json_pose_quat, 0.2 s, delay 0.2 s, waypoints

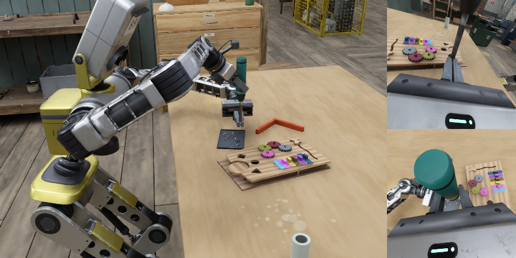R 482 135 230, 61 35 -71, 50 -87 0, 33. L 480 145 92, 9 -98 -18, -100 -10 1, 2. Base. Camera 447 -1137 691, -9 90 -43, 100 8 -4
{"right": {"position": [0.482, 0.135, 0.230], "rotation": [0.099, -0.893, -0.240, -0.367], "gripper": 0.033}, "left": {"position": [0.480, 0.145, 0.092], "rotation": [0.432, 0.570, -0.515, 0.473], "gripper": 0.002}, "base": [0.000, 0.000, 0.000]}

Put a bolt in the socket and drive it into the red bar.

{"right": {"position": [0.481, 0.136, 0.231], "gripper": 0.001}, "left": {"position": [0.480, 0.145, 0.093], "rotation": [0.433, 0.569, -0.514, 0.474], "gripper": 0.016}}
